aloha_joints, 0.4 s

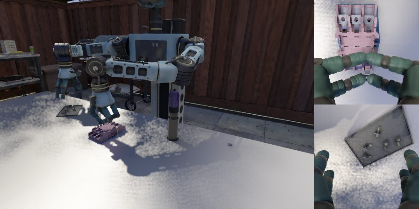R joints 55 78 -53 120 85 -95 29, 401 -331 91, 0 0 -100, 99 17 0, 112, tips 19 -66 131, 19 66 131, -19 66 131, -19 -66 131. L joints 75 13 -72 68 73 -99 -45, 536 55 62, -6 1 -100, 12 99 0, 0, tips 19 6 108, 19 -7 109, -19 -9 108, -19 9 108. Torso joints 590. Base. Camera 1002 543 375, -82 -46 -34, -49 87 1
[1.302, 0.232, -1.256, 1.184, 1.276, -1.736, -0.791, 0.00, 0.019, 0.006, 0.108, 0.019, -0.007, 0.109, -0.019, -0.009, 0.108, -0.019, 0.009, 0.108, 0.960, 1.360, -0.932, 2.087, 1.483, -1.662, 0.512, 1.00, 0.019, -0.066, 0.131, 0.019, 0.066, 0.131, -0.019, 0.066, 0.131, -0.019, -0.066, 0.131, 0.590, 0.000, 0.000, 0.000]

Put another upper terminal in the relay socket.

[1.267, 0.224, -1.273, 1.160, 1.251, -1.694, -0.806, 0.00, 0.019, 0.004, 0.108, 0.019, -0.005, 0.107, -0.019, -0.008, 0.108, -0.019, 0.008, 0.108, 0.960, 1.360, -0.932, 2.087, 1.483, -1.663, 0.512, 1.00, 0.019, -0.066, 0.131, 0.019, 0.066, 0.131, -0.019, 0.066, 0.131, -0.019, -0.066, 0.131, 0.590, 0.000, 0.000, 0.000]
